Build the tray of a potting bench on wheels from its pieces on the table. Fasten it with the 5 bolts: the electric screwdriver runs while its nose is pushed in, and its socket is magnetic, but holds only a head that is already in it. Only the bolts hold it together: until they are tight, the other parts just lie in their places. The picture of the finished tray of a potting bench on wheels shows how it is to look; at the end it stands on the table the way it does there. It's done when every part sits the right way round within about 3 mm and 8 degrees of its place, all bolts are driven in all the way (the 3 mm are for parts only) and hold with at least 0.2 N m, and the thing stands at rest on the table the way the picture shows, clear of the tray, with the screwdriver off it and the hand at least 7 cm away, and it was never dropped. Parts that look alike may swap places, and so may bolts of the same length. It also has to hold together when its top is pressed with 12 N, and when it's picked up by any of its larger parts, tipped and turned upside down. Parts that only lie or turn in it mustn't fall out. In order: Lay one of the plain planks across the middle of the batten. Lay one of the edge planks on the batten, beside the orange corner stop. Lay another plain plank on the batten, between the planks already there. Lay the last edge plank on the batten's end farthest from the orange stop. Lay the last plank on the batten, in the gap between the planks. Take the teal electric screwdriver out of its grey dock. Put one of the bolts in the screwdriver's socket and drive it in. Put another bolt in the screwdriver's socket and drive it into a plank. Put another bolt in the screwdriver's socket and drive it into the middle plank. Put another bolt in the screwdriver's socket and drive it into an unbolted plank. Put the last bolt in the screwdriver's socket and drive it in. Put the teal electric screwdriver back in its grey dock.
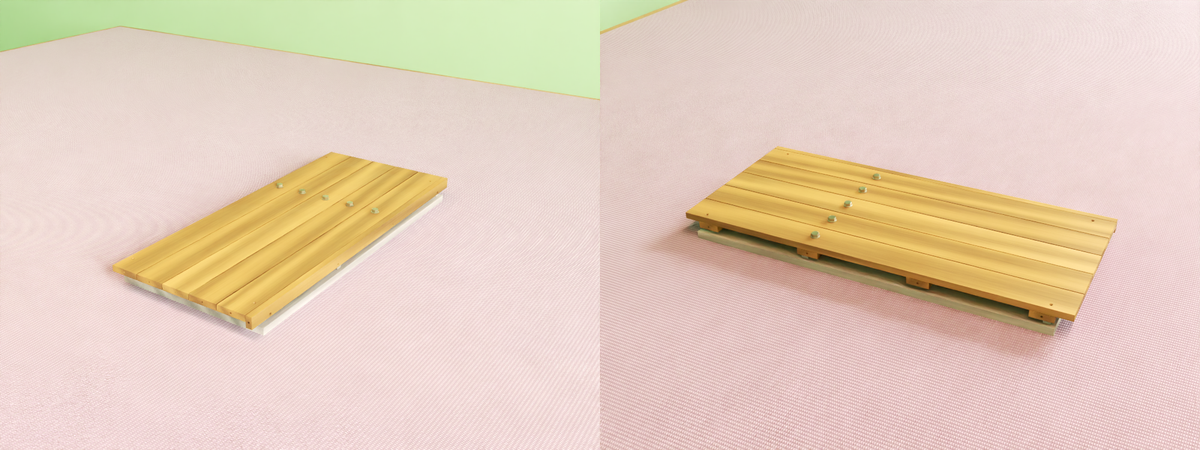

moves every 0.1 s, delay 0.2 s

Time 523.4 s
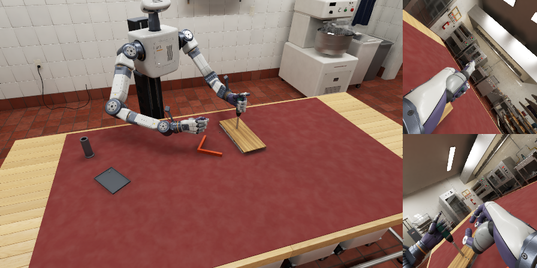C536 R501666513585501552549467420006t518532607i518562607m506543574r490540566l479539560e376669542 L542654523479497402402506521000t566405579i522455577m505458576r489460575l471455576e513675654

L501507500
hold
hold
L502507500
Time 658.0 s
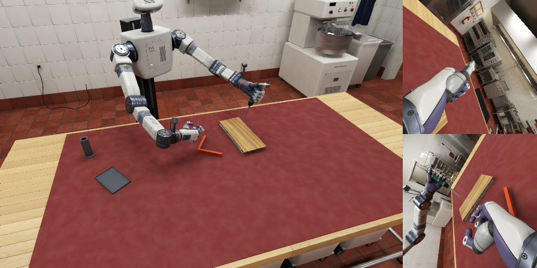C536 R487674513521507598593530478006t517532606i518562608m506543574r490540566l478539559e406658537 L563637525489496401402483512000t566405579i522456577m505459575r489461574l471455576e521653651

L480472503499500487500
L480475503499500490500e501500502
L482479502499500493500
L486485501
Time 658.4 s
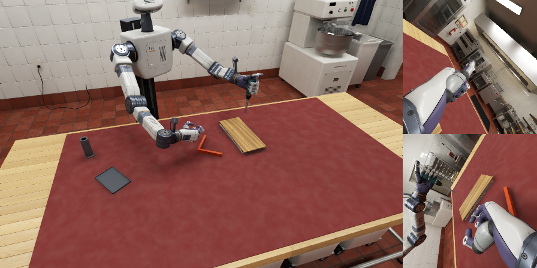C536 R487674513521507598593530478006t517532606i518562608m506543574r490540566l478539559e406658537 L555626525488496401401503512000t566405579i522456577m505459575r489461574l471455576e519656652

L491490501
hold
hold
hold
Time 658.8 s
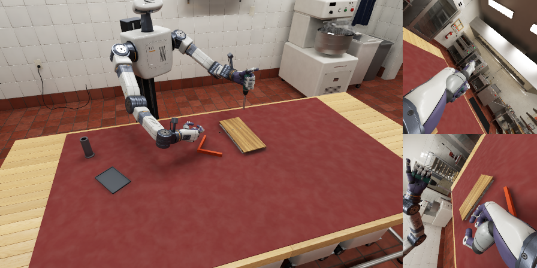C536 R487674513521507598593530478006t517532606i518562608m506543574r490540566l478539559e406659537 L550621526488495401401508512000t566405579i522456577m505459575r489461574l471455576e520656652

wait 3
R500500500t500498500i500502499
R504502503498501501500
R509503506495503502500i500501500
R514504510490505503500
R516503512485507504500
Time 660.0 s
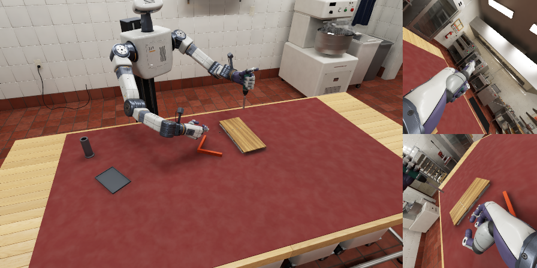C536 R495677518531531590587530460009t517530606i518564608m506543574r490540566l478539559e402666541 L550621526488495401401507512000t566405579i522456577m505459575r489461574l471455576e520656652

R519501516474515513500
R519502517474515515500
R519503516475515516500
R520504516475515517500
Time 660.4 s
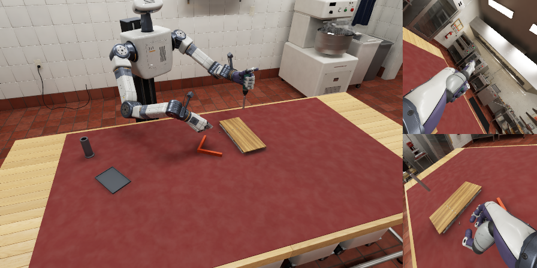C536 R502679523538564566572524435009t517530606i518564608m506543574r490540566l478539559e397671543 L550621526488495401401507512000t566405579i522456577m505459575r489461574l471455576e520656652

R521504516476515518500
R523506517477515520500
R523508517479515520500
R522511517481515520500
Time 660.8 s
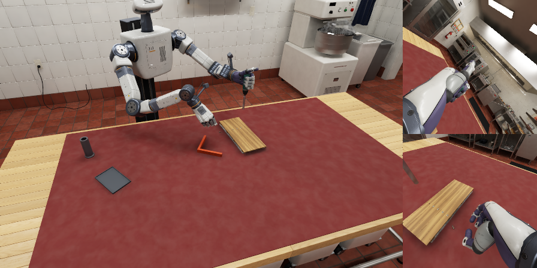C536 R510682528530589534552514416009t517530606i518564608m506543574r490540566l478539559e404668544 L550621526488495401401507512000t566405579i522456577m505459575r489461574l471455576e520656652

R519514515484513519500
R515517512487510516500
R508520508491507512500
R503523506494505508500
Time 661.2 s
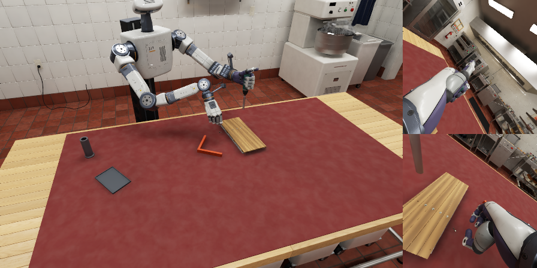C536 R518686533509599507533504406009t517530606i518564608m506543574r490540566l478539559e422662550 L550621526488495401401507512000t566405579i522456577m505459575r489461574l471455576e520656652

R499521502
R496518501e497504501
R496511499
hold
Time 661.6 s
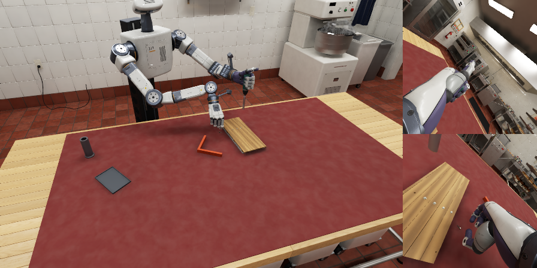C536 R519695535500600500527500404009t517530606i518564608m506543574r490540566l478539559e429660556 L550621526488495401401507512000t566405579i522456577m505459575r489461574l471455576e520656652

hold
hold
hold
hold
hold
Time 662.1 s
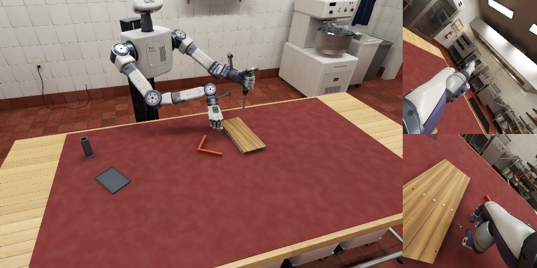C536 R518697534500600500527500404009t517530606i518564608m506543574r490540566l478539559e428661556 L550621526488495401401507512000t566405579i522456577m505459575r489461574l471455576e520656652

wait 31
R506502500
R512505500499500500500e511492503
R512507501
R506509500e505493498
R501510500
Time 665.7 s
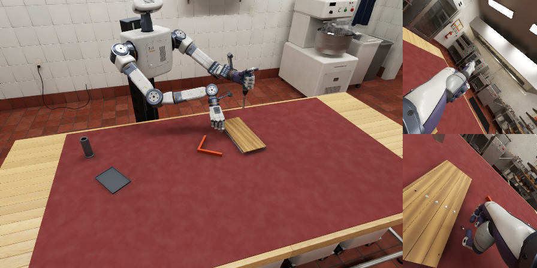C536 R521698534500600499527499404009t517530606i518564608m506543574r490540566l478539559e430660556 L550621526488495401401507512000t566405579i522456577m505459575r489461574l471455576e520656652

R499511498500500500500
R499512499
R500510500
R500507501
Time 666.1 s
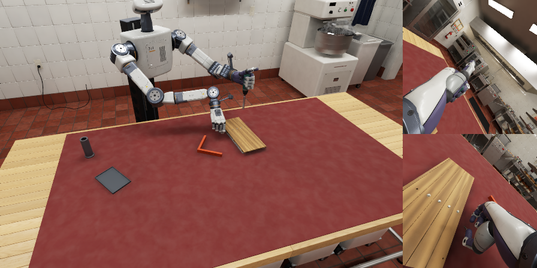C536 R521702534500600499527499404009t517530606i518564608m506543574r490540566l478539559e431658556 L550621526488495401401508512000t566405579i522456577m505459575r489461574l471455576e520656652

R500506500
R500505500
hold
R500501501
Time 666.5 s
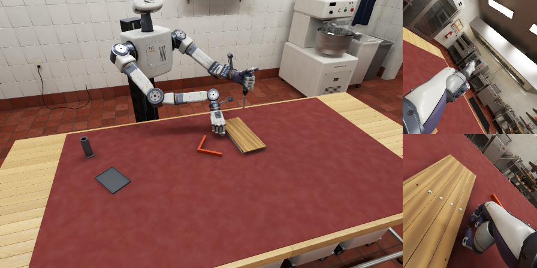C536 R521705534500600499527499404009t517530606i518564608m506543574r490540566l478539559e431659557 L550621526488495401401507512000t566405579i522456577m505459575r489461574l471455576e520656652

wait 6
Rt500502500i500498500
R500501500i500498499
Rt501504499i501496499m500500498r500501498l501500498
Rt501504498i501495498m500500497r500500497
R500501500m500500497l501500497
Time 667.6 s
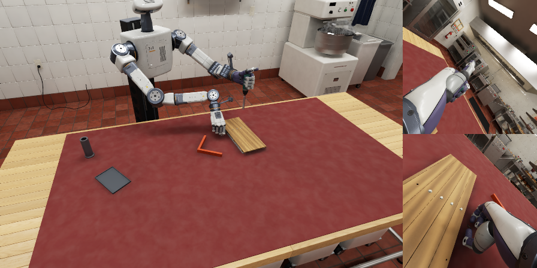C536 R522706534500600499527499404007t517531606i518563608m506543574r490540566l478539559e431659557 L550621526488495401401507512000t566405579i522456577m505459575r489461574l471455576e520656652

Rt500503499i500497499m500500497r500500497
Rm500500497r500500497l501500498
Rt500502500m500500497l500500498
Rt500502500i500498500m500500497r500500497l500500498
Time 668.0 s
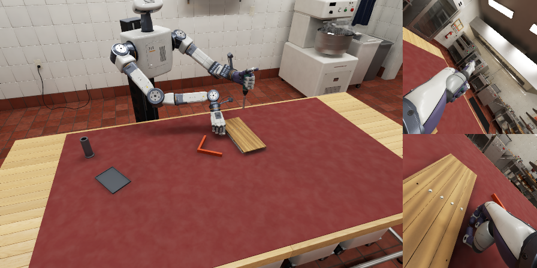C536 R522706534500600499527499404001t518535604i519559606m506543571r490540563l479539557e431660557 L550621526488495401401507512000t566405579i522456577m505459575r489461574l471455576e520656652

Rt500502500i500498500m500500497l500500498
Rt500502500i500498500m500500497r500501497l500501498
R499501501t500502500i500498500m500500497l500501498
Rm500501498r500501498l500501498
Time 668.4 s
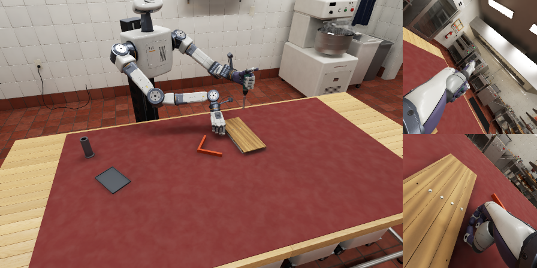C536 R522706534500600499527499404000t518538604i519556606m506543566r490540559l479539554e431660557 L550621526488495401401507512000t566405579i522456577m505459575r489461574l471455576e520656652

Rt500502499i500498500r500501499l500501499
R500501500m500501499l500501499
Rt500501500m500501500r500502500l500501500
R500502500t500502500i500498500
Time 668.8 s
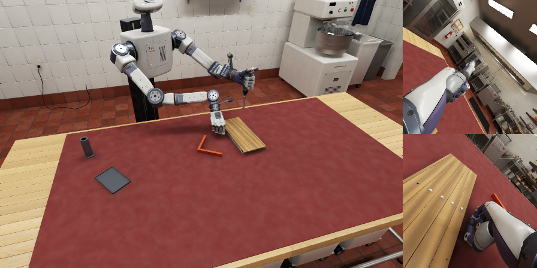C536 R521706534500600499527499404000t518540604i519555605m506544563r490541557l478541552e430660557 L550621526488495401401507512000t566405579i522456577m505459575r489461574l471455576e520656652

R496501501r500501499
R490501502
R486502503i500497499l500500499
R484502503t500502499
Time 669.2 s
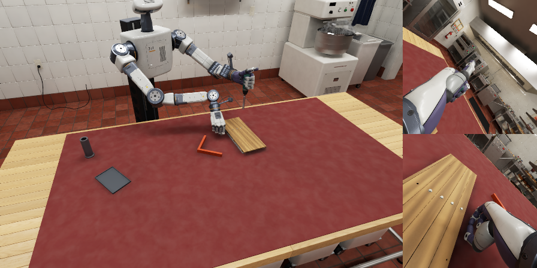C536 R521706534500600499527499404000t518541604i519554606m506545563r490543557l478542552e430660557 L550621526488495401401507512000t566405579i522456577m505459575r489461574l471455576e520656652

R484501504m500500499
R484501503t500503499
R484501503
R484502503
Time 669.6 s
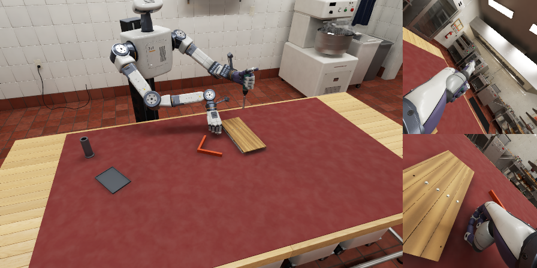C536 R516706536500600499527499404000t518540605i519554606m506545563r490543556l478542551e425663555 L550621526488495401401507512000t566405579i522456577m505459575r489461574l471455576e520656652

R484501504
R485501503
R488501502
hold
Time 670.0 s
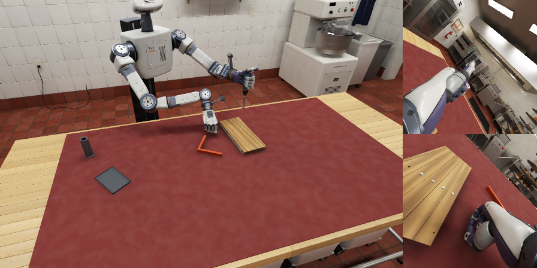C536 R511706537500600499527499404000t518541605i519554606m506545562r490543556l478542551e420666553 L550621526488495401401507512000t566405579i522456577m505459575r489461574l471455576e520656652

hold
hold
hold
hold
Rt500501500i500499500
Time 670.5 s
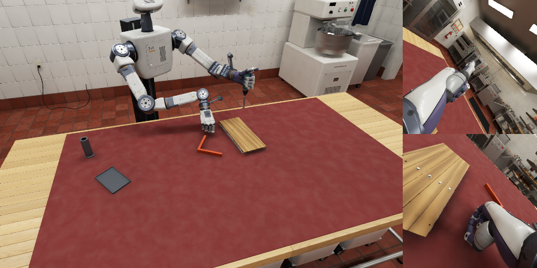C536 R507706538500600499527499404000t518541605i519554606m506545562r490543556l478542551e417668552 L550621526488495401401507512000t566405579i522456577m505459575r489461574l471455576e520656652

R500501500501500500500t500499500i500501500
R500500500t500497500i500503500
Rt500495500i499505500
R500498500t500492502i499509501m500499503r500499502l501499502
R499495500t500492502i499510501m500498507r500499504l500499503
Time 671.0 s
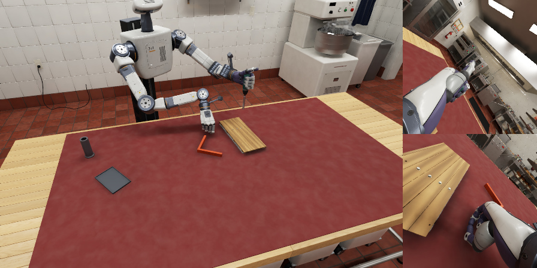C536 R507706538500600500527500404000t518540605i519555606m506545562r490543556l478542551e417668552 L550621526488495401401507512000t566405579i522456577m505459575r489461574l471455576e520656652

R499492500i499507501m500499509l501498506
R499490500i499502501m500499507r500499507
R497491500i500499501m500500505r500499505l500500503
R494492498r500499505l500500502
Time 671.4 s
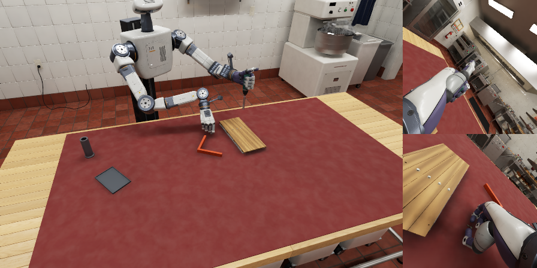C536 R507704538500600500527500404008t518531607i518565607m506543569r490542559l478540554e417668552 L550621526488495401401507512000t566405579i522456577m505459575r489461574l471455576e520656652

R491495497t499500500i500499500m500501502r500500502l500500502
R490498497l501499502
R493500498
R497500499
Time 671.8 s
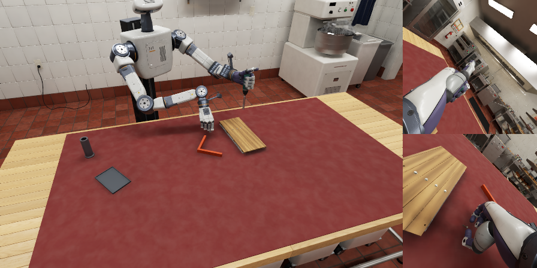C536 R505701537500600500527500404009t518530607i518564608m506543574r490540565l478540558e416667551 L550621526488495401401507512000t566405579i522456577m505459575r489461574l471455576e520656652

hold
hold
hold
hold
hold
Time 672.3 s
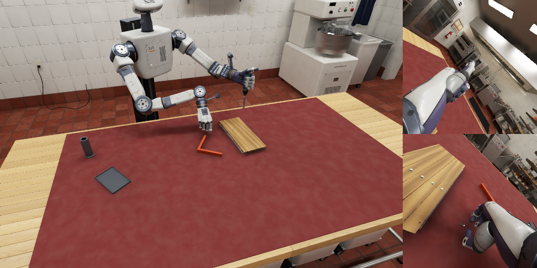C536 R503701537500600500527500404009t517530607i518564608m506544574r490541566l479539559e414668550 L550621526488495401401507512000t566405579i522456577m505459575r489461574l471455576e520656652

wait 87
R500499501t500504500i500495500
R499493501t500502499i500498499m500500499
R499486500t501504498i501496498m500500497r500500498l500501498
R498481499500497500500t501505498i501496498r500500497l501500497
R498481498500493500500m500500497l501500497
R495481497501487499500m500500497r500500497l501500498
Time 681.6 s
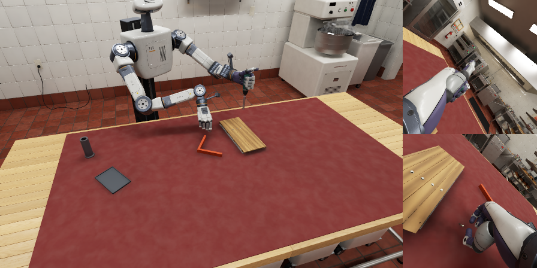C536 R503699537500600500527500404005t517533606i518561607m506544573r490541565l479539559e414667550 L550621526488495401401507512000t566405579i522456577m505459575r489461574l471455576e520656652

R491482496501482498500t500502499i500498500m500500497r500500497l500500498
R486485495502476497500i500498500m500500497l500500498e468496477
R484488494502471497500t499497502i499502502m500500505r500500505l500500504
R483491492502469497500
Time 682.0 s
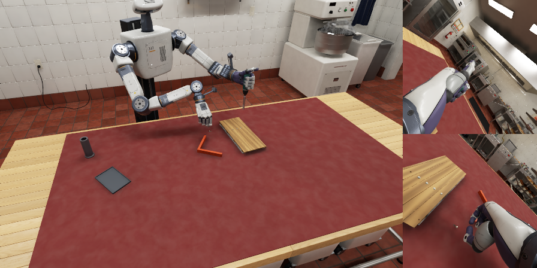C536 R501692536501600500542500409000t518538605i519557606m507544569r490541561l479539555e410666545 L550621526488495401401507512000t566405579i522456577m505459575r489461574l471455576e520656652

R483494492503467497500l500500504
R483495492504466497500
R483495492504466498500
R483495492504466498500
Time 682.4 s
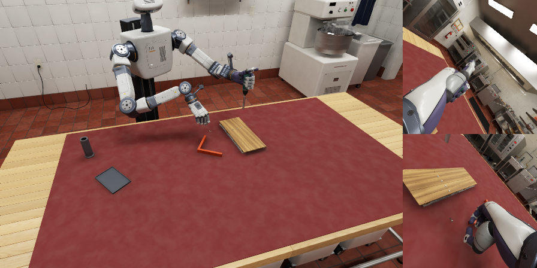C536 R495688534504600504574500433001t517535606i518559608m507543574r490540566l479539559e395664536 L550621526488495401401507512000t566405579i522456577m505459575r489461574l471455576e520656652

R483496491504466498500
R483498490504467499500
R483498490504468499500
R482498490504471500500
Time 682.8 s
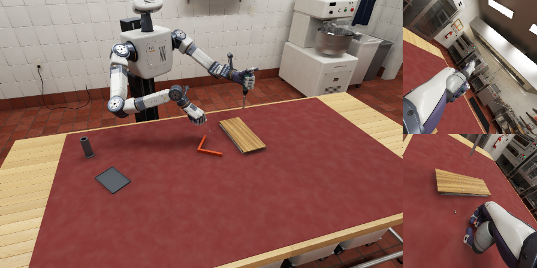C536 R488686531502599510597500474002t517535606i518560608m507544574r490541566l479539559e383659531 L550621526488495401401507512000t566405579i522456577m505459575r489461574l471455576e520656652

R482497490504475500500
R484497493503481500500
R486498495502486500500
R491499497501492500500
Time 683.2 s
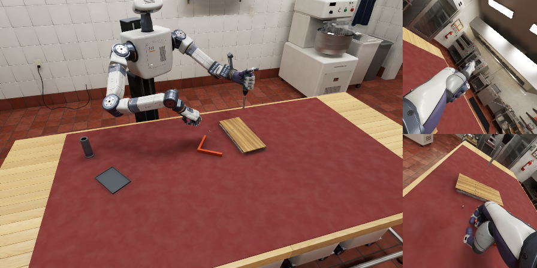C536 R481685527498599515599500513002t517535606i518560608m507544574r490541566l479539559e380655528 L550621526488495401401507512000t566405579i522456577m505459575r489461574l471455576e520656652

hold
hold
hold
hold
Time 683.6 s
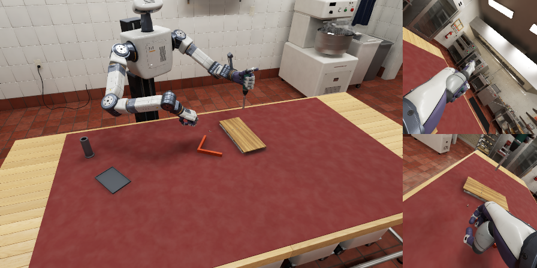C536 R477685526496599517596500526002t517535606i518560608m507544574r490541566l479539559e379654527 L550621526488495401401507512000t566405579i522456577m505459575r489461574l471455576e520656652

B501501502
B504507512
B510517529
B517528547
B522535559
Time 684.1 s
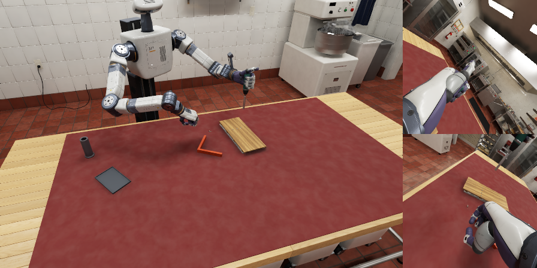C536 R479685527496598517596499527002t517535606i518560608m507544574r490541566l479539559e382654527 L552621527489495401401508511000t566405579i522456577m505459575r489461574l471455576e521656653

B524536562
B523531556
B519522543
B512512525
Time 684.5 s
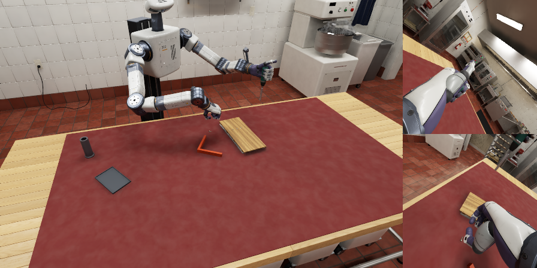C536 R514685545493598516591500542002t517535606i518560608m507544574r490541566l479539559e416654530 L586622557505495400400507495000t566405579i522456577m505459575r489461574l471455576e534656676

hold
B498499500
hold
hold
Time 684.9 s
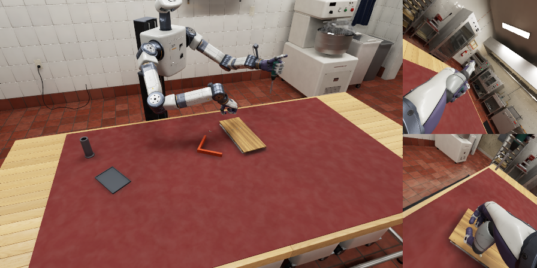C536 R532685556491598515587500549002t517535606i518560608m507544574r490541566l479539559e436654532 L602622574513495401401507487000t566405579i522456577m505459575r489461574l471455576e541656688

hold
hold
hold
hold
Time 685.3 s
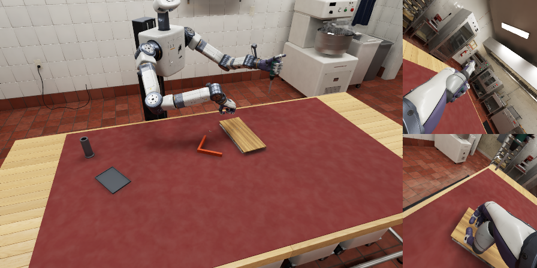C536 R530685555492599515587500549002t517535606i518560608m507544574r490541566l479539559e434654532 L600621573513495401401508487000t566405579i522456577m505459575r489461574l471455576e540656688

hold
hold
hold
hold
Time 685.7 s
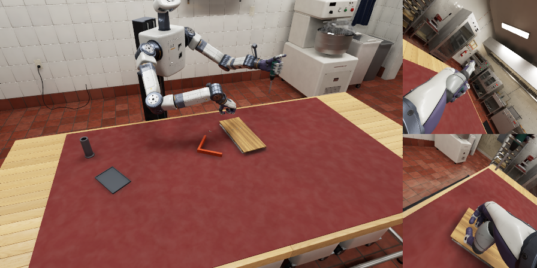C536 R530685555492599515587500549002t517535606i518560608m507544574r490541566l479539559e435654532 L600621573513495401401508487000t566405579i522456577m505459575r489461574l471455576e540656688

R499500500
hold
R500500500
R499500500500499500500
R496500497500496500500
R492501494501491500500
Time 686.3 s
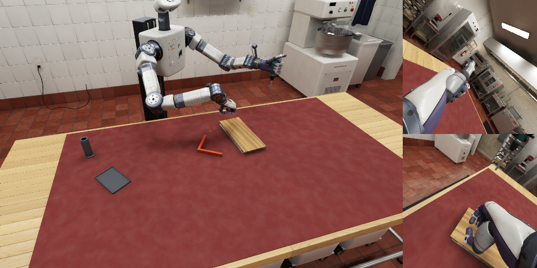C536 R530685555492599515587500549002t517535606i518560608m507544574r490541566l479539559e435654532 L600621573513495401401507487000t566405579i522456577m505459575r489461574l471455576e540656688

R489502492502486501500
R488503492502481502500
R488504491502476502500
R488504491502473502500
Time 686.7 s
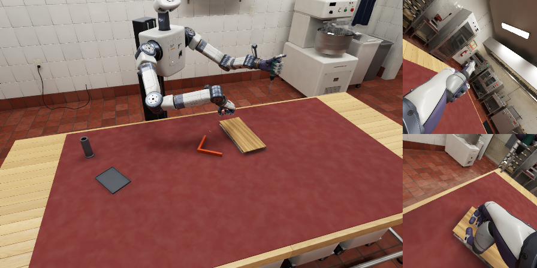C536 R527686553489598515580500561002t517535606i518560608m507544574r490541566l479539559e435654532 L600621573513495401401507487000t566405579i522456577m505459575r489461574l471455576e540656688

R489504491502470503500
R489503492501469503500
R490503492501468503500
R490503493501468504500
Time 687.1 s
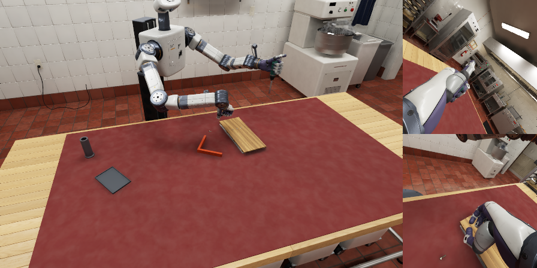C536 R522687550482598513557500582002t517535606i518560608m507544574r490541566l479539559e441651533 L600621573513495401401507487000t566405579i522456577m505459575r489461574l471455576e540656688

R490503493501469504500e528482506
R490504494500469504500e524476503
R490505492499468503500e523473502
R490507493499469503500e522475504
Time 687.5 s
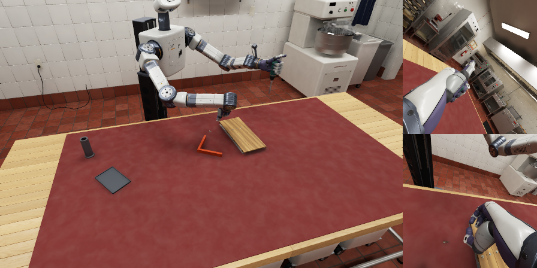C536 R517689546473596504512499599002t517535606i518560608m507544574r490541566l479539559e452646536 L601621573513495401401507487000t566405579i522456577m505459575r489461574l471455576e540656688

R490508492499471503500e518479505
R489509492499474503500e514483504
R490510493499479503500e510488503
R491511494499483502500e507491502
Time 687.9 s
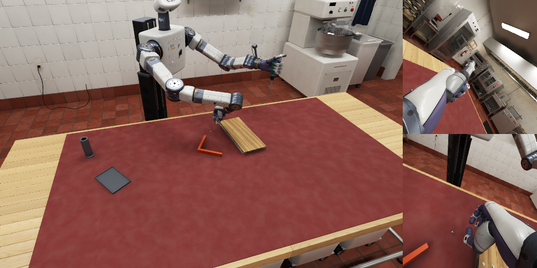C536 R513691542470595491471500596002t517535606i518560608m507544574r490541566l479539559e460637537 L600621573513495401401507487000t566405579i522456577m505459575r489461574l471455576e540656688

R493514495499489501500e506495503
R496517496500494501500e505498503
R497518498
R499515499500499500500
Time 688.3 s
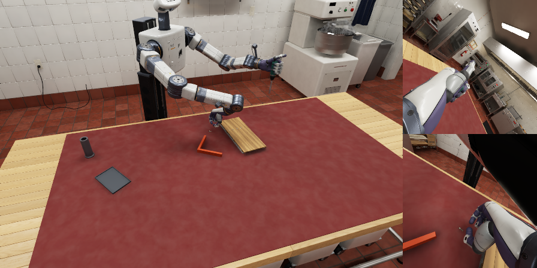C536 R510696540470594484452500588002t517535606i518560608m507544574r490541566l479539559e463633538 L600621573513495401401507487000t566405579i522456577m505459575r489461574l471455576e540656688

R499507500
R499503500
hold
hold
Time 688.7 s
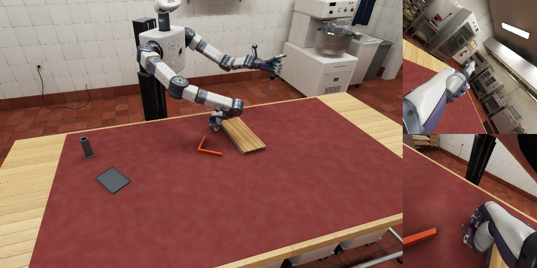C536 R510701539470594483451500587002t517535606i518560608m507544574r490541566l479539559e464634539 L601621573513495401401507487000t566405579i522456577m505459575r489461574l471455576e540656688

hold
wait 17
R498502499500508500500
R496505498500521500500
R495507496500523500500
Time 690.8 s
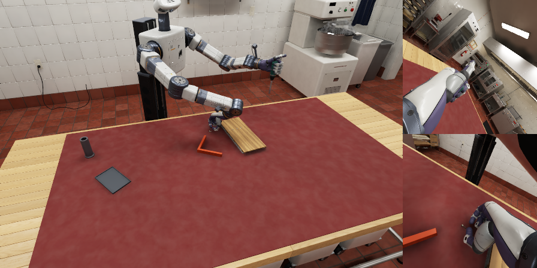C536 R510701539470594483451500587002t517535606i518560608m507544574r490541566l479539559e464634539 L600621573513495401401507487000t566405579i522456577m505459575r489461574l471455576e540656688

R496507496500514500500
R497506498
R498506500
R498505500
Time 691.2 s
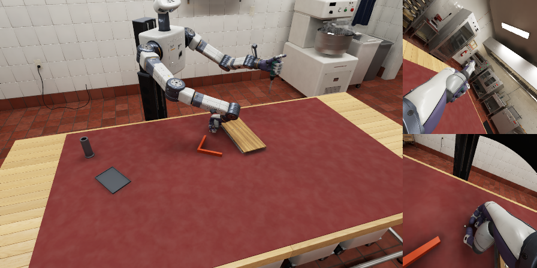C536 R508703538467594491472500596002t517535606i518560608m507544574r490541566l479539559e460637536 L600621573513495401401507487000t566405579i522456577m505459575r489461574l471455576e540656688

R499505500
hold
hold
hold
